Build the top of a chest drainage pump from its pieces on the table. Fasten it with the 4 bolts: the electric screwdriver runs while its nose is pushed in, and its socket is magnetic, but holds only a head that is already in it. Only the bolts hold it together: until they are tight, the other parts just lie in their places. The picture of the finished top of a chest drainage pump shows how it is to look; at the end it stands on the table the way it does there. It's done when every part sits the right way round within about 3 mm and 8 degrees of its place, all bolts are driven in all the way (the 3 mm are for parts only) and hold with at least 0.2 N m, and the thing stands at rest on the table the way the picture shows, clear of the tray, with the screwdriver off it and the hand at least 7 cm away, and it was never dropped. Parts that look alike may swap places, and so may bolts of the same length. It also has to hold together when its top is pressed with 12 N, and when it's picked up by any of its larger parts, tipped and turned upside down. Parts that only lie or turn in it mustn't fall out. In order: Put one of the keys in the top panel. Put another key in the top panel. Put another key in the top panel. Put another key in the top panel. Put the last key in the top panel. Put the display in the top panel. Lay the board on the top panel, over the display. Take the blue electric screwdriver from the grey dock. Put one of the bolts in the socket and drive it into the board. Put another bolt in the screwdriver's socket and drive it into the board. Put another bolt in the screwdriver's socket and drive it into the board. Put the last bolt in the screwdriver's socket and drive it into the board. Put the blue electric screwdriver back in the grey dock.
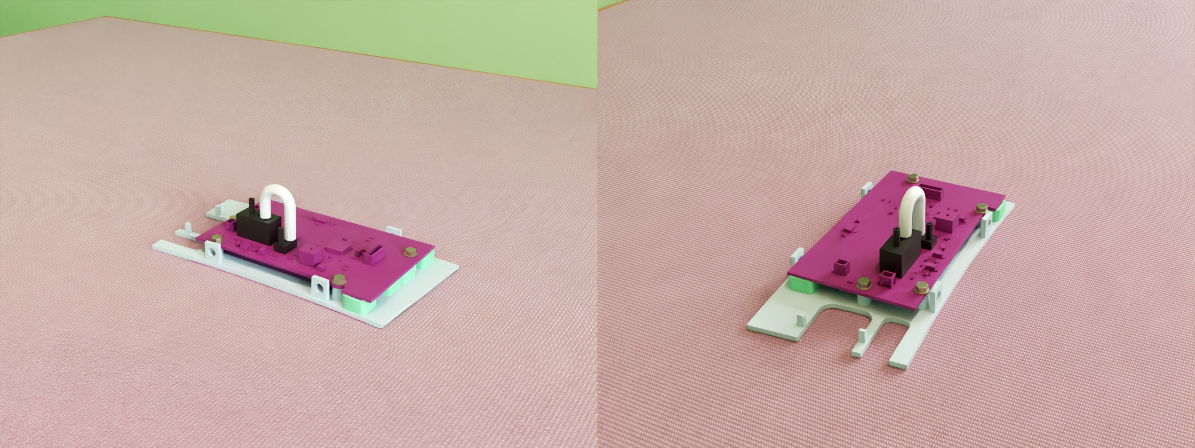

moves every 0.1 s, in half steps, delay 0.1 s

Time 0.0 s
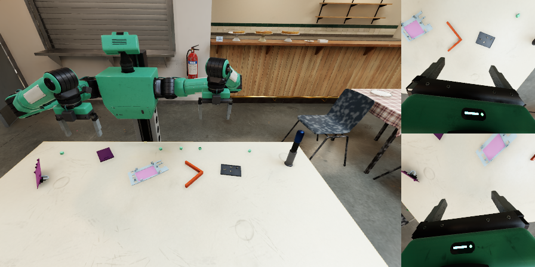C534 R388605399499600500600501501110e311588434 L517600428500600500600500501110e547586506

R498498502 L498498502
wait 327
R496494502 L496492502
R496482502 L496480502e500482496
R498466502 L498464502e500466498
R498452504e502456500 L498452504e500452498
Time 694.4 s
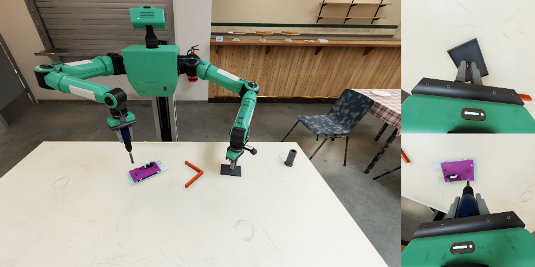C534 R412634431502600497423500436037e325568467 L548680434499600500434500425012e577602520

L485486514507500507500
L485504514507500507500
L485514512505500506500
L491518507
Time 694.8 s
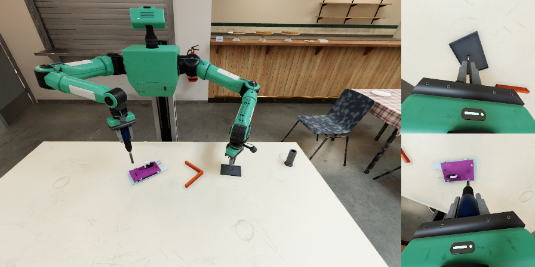C534 R412634431502600497423500436037e325568467 L546677436495600504434500425008e577602520

L494514505
hold
hold
L498498502
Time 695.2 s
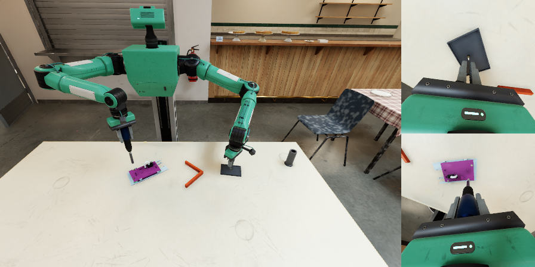C534 R412634431502600497423500436037e325568467 L545681437494600505434500425008e577603520

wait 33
L498500502500496500500
L498502502500490500500
L498506500500482500500
L498510498500474500500
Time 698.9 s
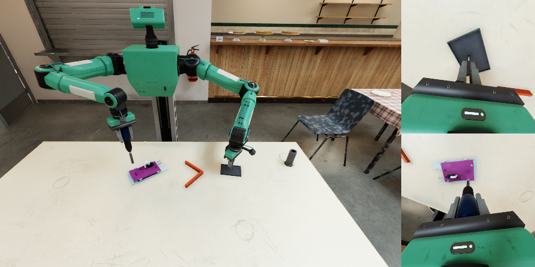C534 R412634431502600497423500436037e325568467 L545681437493600505436500423008e577603520

L496512500500474500500
L496512502500478500500
L496510502500486500500
L498510502500492500500
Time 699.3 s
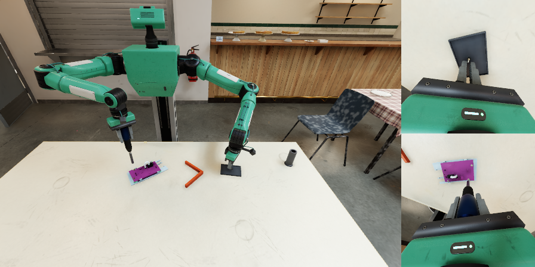C534 R412634431502600497423500436037e325568467 L544684437492600504450500413008e576605520

L498506502
L498504502
hold
hold
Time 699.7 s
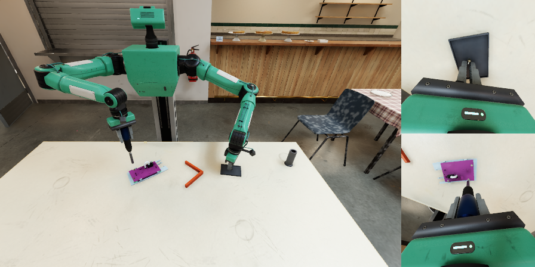C534 R412634431502600497423500436037e325568467 L544686437492600504453500412008e576606520

L500496502500500500492
hold
hold
hold
hold
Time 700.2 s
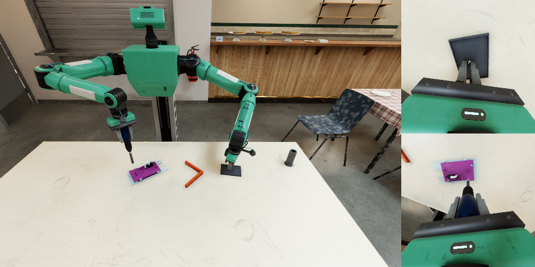C534 R412634431502600497423500436037e325568467 L544686437492600504453500412008e576606520

hold
hold
hold
hold
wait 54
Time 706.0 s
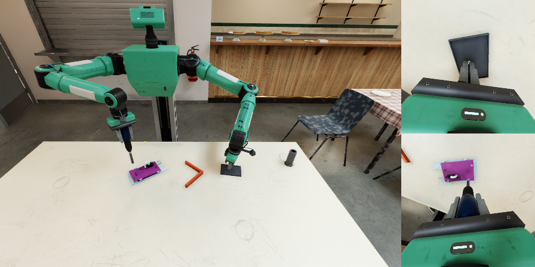C534 R412634431502600497423500436037e325568467 L544686437492600504453500412002e576606520

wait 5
R498492502 L498492502
R498486502 L498480504
R500476502 L498460504
R502468504 L496436504
R511460505 L492422503502498500500e508472497
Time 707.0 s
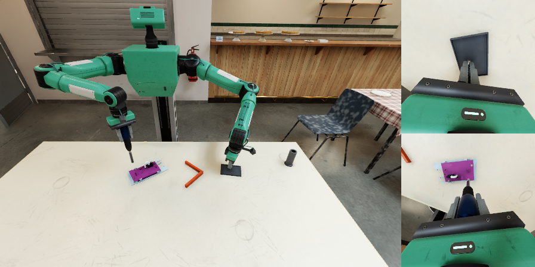C534 R412632431502600497423500436037e325567467 L544684437492600504453500412002e577604521

R521458508 L488420497504494502500
R534460512 L481430490506488503500
R544470517 L470444485510482503500
R551476520500500498500 L460458480513476505500
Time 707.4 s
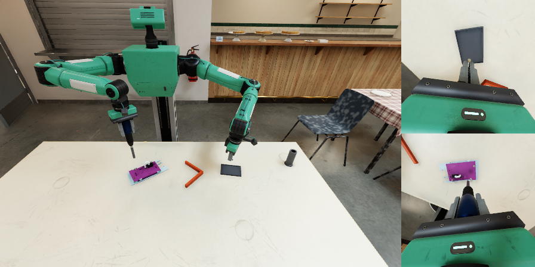C534 R417624432502600497423500436037e329563466 L542667436491599506457502410002e578599520

R551478520 L451470475515472504500
R551478520 L449478474517468504500
R555474524 L449478474519468504500
R553476522 L453480475519468504500
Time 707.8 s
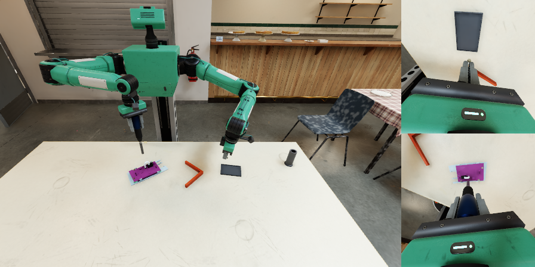C534 R428620436502600497423500436037e337561463 L533661431486598514476511404002e573601511

R546478519 L453478473518468502500
R534484514 L452480471520468502500
R523486509 L452476471520470500500
R513492507 L453478473520470500500
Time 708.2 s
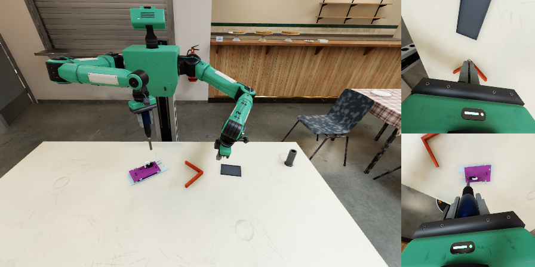C534 R438616439502600497423500436037e346559462 L524657425479595524498524403002e565603500

L455480475520470500500
L455484477522470498500
L456486481522470498500e454496453
L452488485522470498500
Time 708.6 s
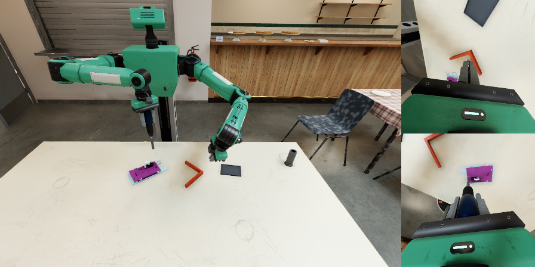C534 R440616440502600497423500436037e348559461 L515653419474591533519539410002e556604490

L451490491522472496500
L449492496522472496500
L447496498524472495500
L451500497526472495500e460494468
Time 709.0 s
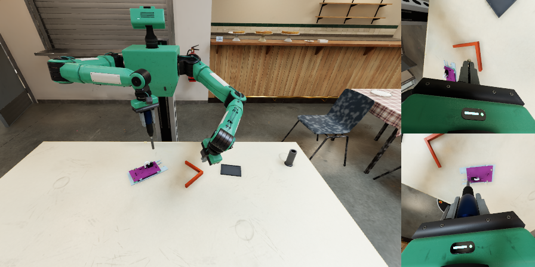C534 R440616440502600497423500436037e348559461 L505652416468585541538552423002e548604484

R498494502 L451500497525474493500
L453496497523474493500
L452496499523474493500
L451496497525474493500
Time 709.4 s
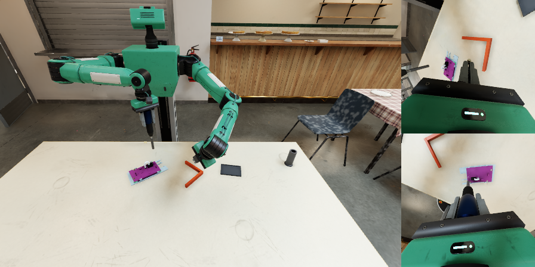C534 R440616440502600497423500436037e348559461 L495652415463578550554562443002e541604478

L449496496527476491500e446498468
Re500496500 L449494498527478491500
L450494500527478489500
L450498506527478489500
